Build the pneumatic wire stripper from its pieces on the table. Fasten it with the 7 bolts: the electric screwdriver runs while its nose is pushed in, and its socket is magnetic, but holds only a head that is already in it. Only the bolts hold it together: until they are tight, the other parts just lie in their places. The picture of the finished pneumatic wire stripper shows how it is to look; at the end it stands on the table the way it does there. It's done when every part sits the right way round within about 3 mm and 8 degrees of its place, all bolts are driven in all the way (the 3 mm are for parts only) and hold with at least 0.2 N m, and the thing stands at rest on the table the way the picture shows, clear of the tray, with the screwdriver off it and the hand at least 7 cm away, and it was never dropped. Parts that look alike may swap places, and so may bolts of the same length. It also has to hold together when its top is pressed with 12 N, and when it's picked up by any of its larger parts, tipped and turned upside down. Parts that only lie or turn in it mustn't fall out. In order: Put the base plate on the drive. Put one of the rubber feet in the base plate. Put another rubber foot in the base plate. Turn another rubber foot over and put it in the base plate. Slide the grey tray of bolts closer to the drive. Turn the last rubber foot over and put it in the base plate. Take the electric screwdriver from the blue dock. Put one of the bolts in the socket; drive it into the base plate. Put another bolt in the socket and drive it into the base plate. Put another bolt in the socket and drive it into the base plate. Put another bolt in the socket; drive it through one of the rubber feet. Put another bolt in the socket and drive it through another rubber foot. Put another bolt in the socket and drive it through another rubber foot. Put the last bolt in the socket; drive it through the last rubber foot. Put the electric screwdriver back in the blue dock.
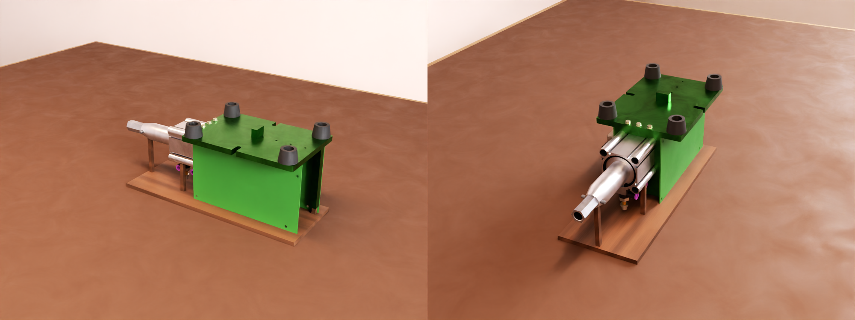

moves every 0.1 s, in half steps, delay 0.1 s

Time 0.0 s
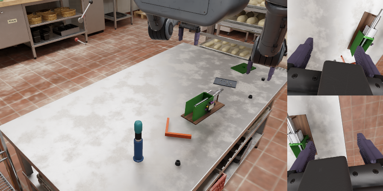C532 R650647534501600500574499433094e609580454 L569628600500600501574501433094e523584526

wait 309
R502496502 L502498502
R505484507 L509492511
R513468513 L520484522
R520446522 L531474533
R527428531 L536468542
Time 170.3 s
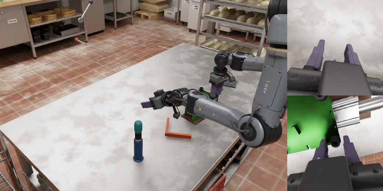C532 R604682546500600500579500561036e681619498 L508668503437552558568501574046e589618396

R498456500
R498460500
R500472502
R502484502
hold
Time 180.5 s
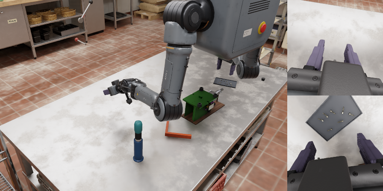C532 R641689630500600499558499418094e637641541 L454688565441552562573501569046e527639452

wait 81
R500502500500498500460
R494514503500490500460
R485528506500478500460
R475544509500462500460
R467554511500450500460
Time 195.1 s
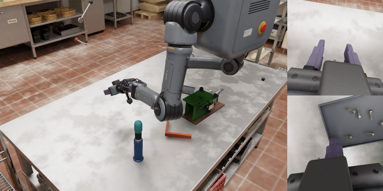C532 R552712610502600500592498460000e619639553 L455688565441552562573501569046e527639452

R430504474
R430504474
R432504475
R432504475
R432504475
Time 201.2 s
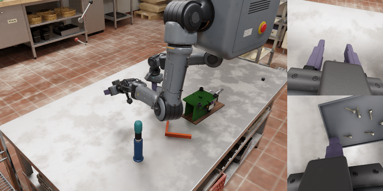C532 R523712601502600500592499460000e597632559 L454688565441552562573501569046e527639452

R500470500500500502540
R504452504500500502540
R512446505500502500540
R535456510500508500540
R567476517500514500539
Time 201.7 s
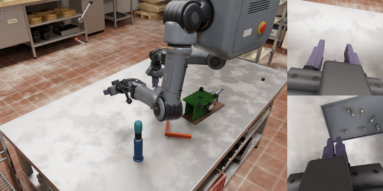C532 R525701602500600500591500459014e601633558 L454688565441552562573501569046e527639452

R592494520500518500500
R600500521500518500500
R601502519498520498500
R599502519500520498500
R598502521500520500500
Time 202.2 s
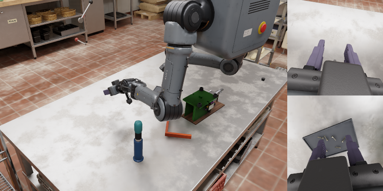C532 R550699608500600500583500444046e619639553 L454688565441552562573501569046e527639452

R600502521500518500500
R598500521500518498500
R596498520500520498500
R596498522500520500500
R596500522500518500500
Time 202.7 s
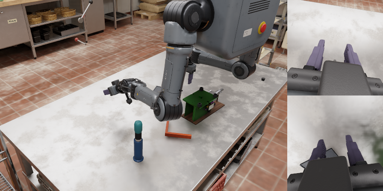C532 R580699614500600500570500428046e634641542 L454688565441552562573501569046e527639452

R596502524500518498500
R596500524500520498500
R596500524500520500500
R598502523500518500500
R596502522500518498500
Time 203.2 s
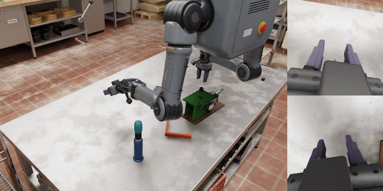C532 R605699620500600500557500418046e636640537 L454688565441552562573501569046e527639452

R594502522500520498500
R596500520500520500500
R599500519500518500500
R600500521500518498500
R600500525500520498500
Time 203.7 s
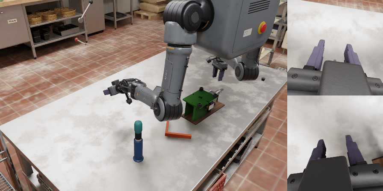C532 R632699625500600499541500409046e634640536 L454688564441552562573501569046e527639452

R600500527500520498500
R598498527500518498500
R598500525500518500500
R596502524500520500500
R594500524500520498500
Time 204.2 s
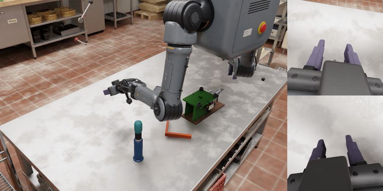C532 R659700632499600499523499403046e634641545 L454688565441552562573501569046e527639452

R598500523500520498500
R598498521500518498500
R596498520500518500500
R596498522502520500500
R598498523502520498500
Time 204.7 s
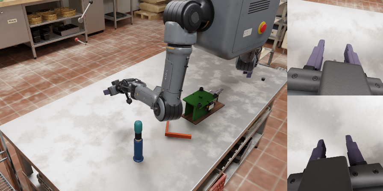C532 R686699638499600499505499400046e641639560 L454688565441552562573501569046e527639452

R598498523500518498500
R596500522500518500500e555474550
R584498519500516500500
R569498513500514498500
R549500511500510498500
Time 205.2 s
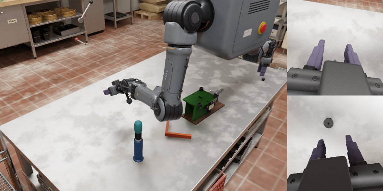C532 R711699644499600499488499401046e654632574 L455688565441552562573501569046e527639452

R531500507500508500500
R518500504
hold
hold
hold
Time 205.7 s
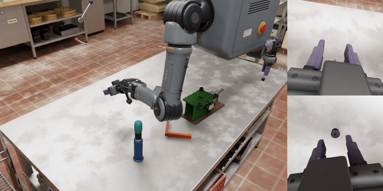C532 R717699646500600499483499401046e659628579 L454688565441552562573501569046e527639452

hold
hold
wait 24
R500506500
R502522498
R502534498
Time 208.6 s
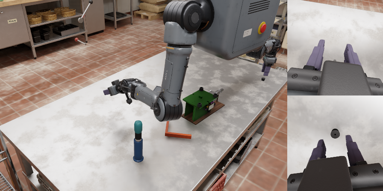C532 R717700645500600499483499401046e659628579 L454688565441552562573501569046e527639452

R502536498
R500532500
R498528500
R498520500
R500510500
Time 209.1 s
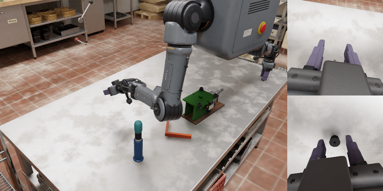C532 R717709645500600499483499401046e661626581 L454688565441552562573501569046e527639452

hold
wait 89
R500500500500500500460
R500500500500500500460
R500500500500500500460
hold
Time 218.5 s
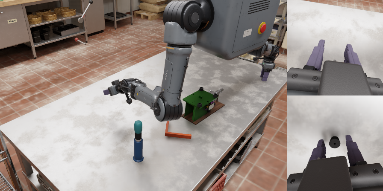C532 R717710645500600499483499401046e661626581 L454688565441552562573501569046e527639452

R500500500500500500460
R500500500500500500470
hold
Re505502492
Re512502485
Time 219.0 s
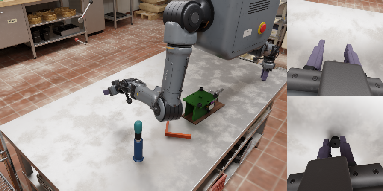C532 R717710645500600500483499401023e661626581 L454688565441552562573501569046e527639452

Re518500484
Re520498486
Re521494488
Re525492491
Re527488495
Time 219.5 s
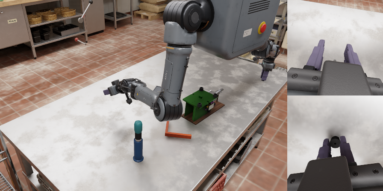C532 R717710645500600499483499401023e666626578 L454688565441552562573501569046e527639452

R500500500500500500500e528486497
R500498500e528484499
R500484500
R498466500
R484450502502494502500
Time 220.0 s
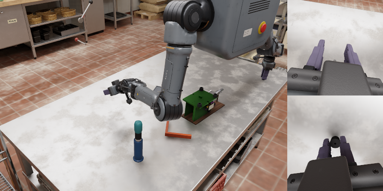C532 R718707645500600500483500401023e672623577 L454688565441552562573501569046e527639452

R465444504506486505500
R435458505510474505500
R409478508513462507500
R392488511515458508500e433530487
R390490512517458508500
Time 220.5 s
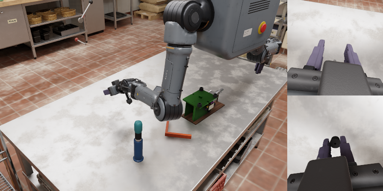C532 R701697647495600508506509401023e659631572 L454688564441552562573501569046e528639452

R396492513519458506500
R398492513520458504500
R398490515520458502500
R398490517522460502500
R398488513522460502500
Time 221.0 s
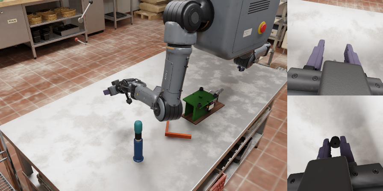C532 R673694651486596523544527414023e641636568 L454688565441552562573501569046e528639452

R398486511522460500500e467510470
R400486513524460499500
R402488514525460497500
R400490513527462495500e500508448
R398490511527462495500
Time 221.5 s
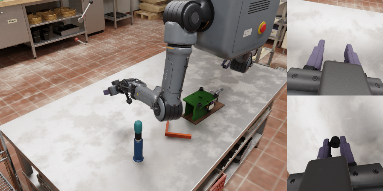C532 R645690654477590537572541444023e633639559 L454688565441552562573501569046e528639452

R398490509527462495500
R400488509529464493500
R400488509531464491500
R398488509531464489500
R398488509532466487500
